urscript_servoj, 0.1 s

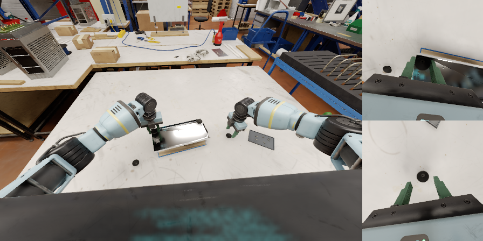R joints 78 44 -90 73 79 -69 -69, 517 -342 60, 0 1 -100, -99 -17 0, 56. L joints 66 17 -61 73 53 -95 -123, 523 115 108, 0 0 -100, 19 -98 0, 37. Torso joints 502. Base. Camera 111 -6 664, 65 -5 -76, -8 -100 0
servoj([1.3639, 0.7732, -1.5786, 1.2684, 1.3761, -1.2059, -1.2124]) # right
rq_move(126) # right
servoj([1.1560, 0.2895, -1.0667, 1.2786, 0.9230, -1.6522, -2.1381]) # left
rq_move(170) # left
set_torso([0.502])
set_base([0.000, 0.000, 0.0000])

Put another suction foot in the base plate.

rq_move(138) # left
